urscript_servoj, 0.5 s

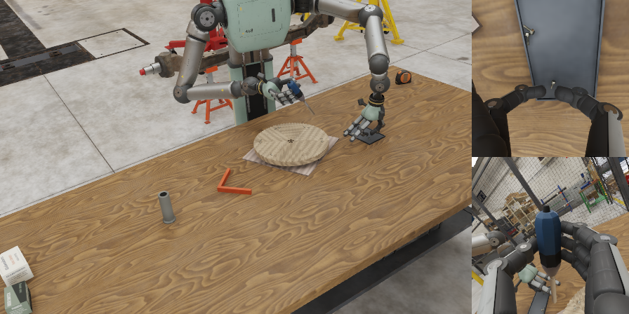R joints 7 30 -46 124 21 -14 139, 563 -16 1036, 86 49 15, 50 -71 -50, 25, tips 0 -23 145, 23 20 147, 0 19 146, -23 19 146. L joints 85 34 -110 63 -66 14 38, 612 287 783, -6 -12 -99, -12 99 -12, 10, tips 0 15 129, 23 -103 129, 0 -13 131, -23 -102 129. Torso joints 722. Base. Camera 2112 -591 1801, -83 17 -53, 27 96 -11
servoj([0.1166, 0.5297, -0.7943, 2.1570, 0.3599, -0.2518, 2.4299]) # right
rq_move(205) # right
set_thumb([0.000, -0.023, 0.145]) # right
set_index([0.023, 0.020, 0.147]) # right
set_middle([0.000, 0.019, 0.146]) # right
set_ring([-0.023, 0.019, 0.146]) # right
servoj([1.4755, 0.5901, -1.9203, 1.0942, -1.1574, 0.2410, 0.6609]) # left
rq_move(235) # left
set_thumb([0.000, 0.015, 0.129]) # left
set_index([0.023, -0.103, 0.129]) # left
set_middle([0.000, -0.013, 0.131]) # left
set_ring([-0.023, -0.102, 0.129]) # left
set_torso([0.722])
set_base([0.000, 0.000, 0.0000])

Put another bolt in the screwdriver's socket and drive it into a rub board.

rq_move(235) # right
set_thumb([0.000, 0.008, 0.130]) # right
set_index([0.023, 0.002, 0.140]) # right
set_middle([0.000, 0.000, 0.139]) # right
set_ring([-0.023, 0.000, 0.138]) # right
servoj([1.4747, 0.5631, -1.9498, 1.0602, -1.1481, 0.2591, 0.5673]) # left
rq_move(241) # left
set_thumb([0.000, 0.013, 0.129]) # left
set_index([0.023, -0.103, 0.128]) # left
set_middle([0.000, -0.011, 0.131]) # left
set_ring([-0.023, -0.103, 0.129]) # left
set_base([0.000, 0.000, 0.0003])
